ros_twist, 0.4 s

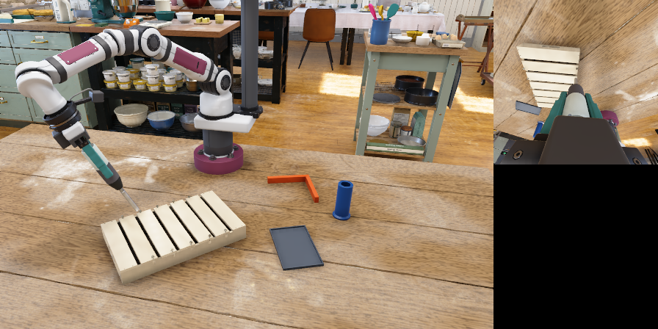R 430 -141 950, -27 29 -92, -73 -69 0, 35. Camera 1113 360 1376, -86 -20 -47, -23 97 0

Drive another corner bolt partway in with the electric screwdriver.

twist: {linear: {x: -0.019, y: 0.025, z: 0.032}, angular: {x: -0.55, y: -0.51, z: -0.01}}
gripper: {position: 0.001}
